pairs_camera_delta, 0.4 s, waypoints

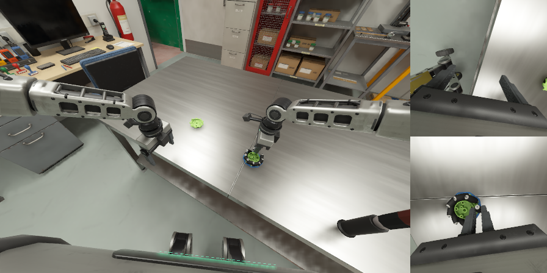R 220 50 582, -4 63 77, 34 -72 61, 13. L -167 59 533, 0 64 77, 48 -67 56, 100. Base. Head 5 50. Camera 516, 0 -64 -77

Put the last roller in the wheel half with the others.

R: position x=+0 y=+4 z=+3 grip=-4 | L: rotation rx=+0.0 ry=-0.1 rz=-0.1 | base forward=+0 left=+0 turn_left=+0.0
